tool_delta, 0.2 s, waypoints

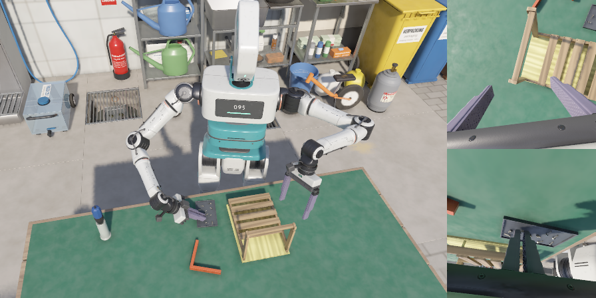R -41 1371 913, 69 70 18, -26 0 97, 6. L 325 1115 803, -13 95 -28, -58 16 80, 116. Base. Camera 1395, 3 71 71, 100 -4 0

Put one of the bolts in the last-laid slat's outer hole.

R487500490501500496494 L500500500 B500500500
